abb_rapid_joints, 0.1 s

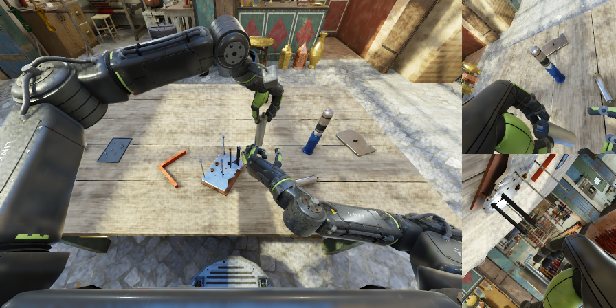R joints 36 45 -71 144 -24 -69 -25, 431 -104 191, 96 -27 -6, 26 95 -18, 58, tips 15 10 124, 24 83 126, 6 83 125, -10 40 66, -21 39 60. L joints 100 14 -83 88 89 -64 17, 483 -97 278, 0 -1 -100, -51 86 -1, 20, tips 15 -24 124, 24 -58 126, 6 -59 126, -10 -43 56, -22 -42 51. Torso joints 367. Base. Head 0 50. Camera 100 -2 571, 64 0 -77, 0 -100 0
T_ROB_R: MoveAbsJ [36.3,45.4,-71.2,143.7,-24.1,-69.3,-25.4], vmax, fine, tool0;
T_ROB_R: g_MoveTo 58.1;
T_ROB_R: Set_thumb [15.4,9.8,124.4];
T_ROB_R: Set_index [24.1,83.0,125.7];
T_ROB_R: Set_middle [5.8,82.8,125.1];
T_ROB_R: Set_ring [-9.8,40.0,65.9];
T_ROB_R: Set_little [-21.2,38.9,59.5];
T_ROB_L: MoveAbsJ [100.0,14.2,-83.0,87.8,89.3,-63.7,17.1], vmax, fine, tool0;
T_ROB_L: g_MoveTo 19.8;
T_ROB_L: Set_thumb [15.2,-23.7,124.4];
T_ROB_L: Set_index [23.8,-58.3,125.7];
T_ROB_L: Set_middle [5.6,-58.8,125.6];
T_ROB_L: Set_ring [-10.1,-43.0,56.0];
T_ROB_L: Set_little [-21.6,-41.5,51.1];
Set_torso [366.5];
Set_base [0.0,0.0,0.0];
Set_head [0.0,50.0];

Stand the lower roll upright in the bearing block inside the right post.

T_ROB_R: MoveAbsJ [37.6,46.0,-69.3,143.4,-17.7,-68.9,-23.9], vmax, fine, tool0;
T_ROB_R: g_MoveTo 58.3;
T_ROB_R: Set_thumb [16.0,9.4,124.7];
T_ROB_R: Set_index [24.0,83.2,125.7];
T_ROB_R: Set_middle [5.9,83.5,125.6];
T_ROB_R: Set_ring [-9.8,40.1,65.5];
T_ROB_R: Set_little [-20.7,39.0,59.0];
T_ROB_L: MoveAbsJ [100.2,20.3,-81.1,91.3,91.2,-65.8,14.8], vmax, fine, tool0;
T_ROB_L: g_MoveTo 5.2;
T_ROB_L: Set_thumb [16.6,-47.7,117.4];
T_ROB_L: Set_index [21.1,-45.8,120.5];
T_ROB_L: Set_middle [5.2,-46.6,119.3];
T_ROB_L: Set_ring [-10.3,-43.3,55.9];
T_ROB_L: Set_little [-21.2,-41.3,51.5];
